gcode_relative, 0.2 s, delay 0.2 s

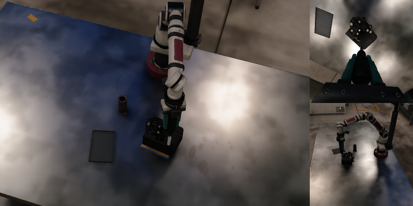R 461 140 228, 1 2 -100, -50 87 1, 32. Camera 1371 277 1568, -59 -13 -80, -29 96 5

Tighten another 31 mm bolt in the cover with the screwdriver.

G91 G1 X0.1 Y0.1 Z-1.6 A0.0 B0.0 C0.0 S1.1
